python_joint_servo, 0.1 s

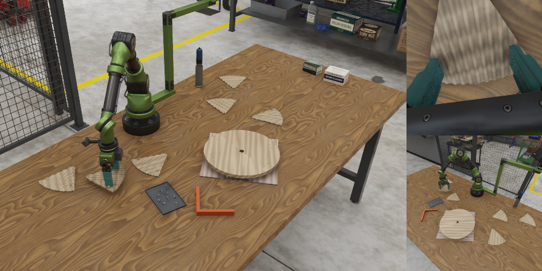R joints 52 29 -7 110 -7 48 -112, 213 -339 41, 0 0 -100, -60 80 0, 89. Camera 1272 -1065 1079, -53 63 -57, 76 65 2
arm.servo_j([0.903, 0.507, -0.130, 1.921, -0.128, 0.837, -1.951])
arm.gripper.move(0.089)

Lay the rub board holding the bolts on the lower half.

arm.servo_j([0.833, 0.444, -0.115, 1.960, -0.157, 0.864, -1.917])
arm.gripper.move(0.094)
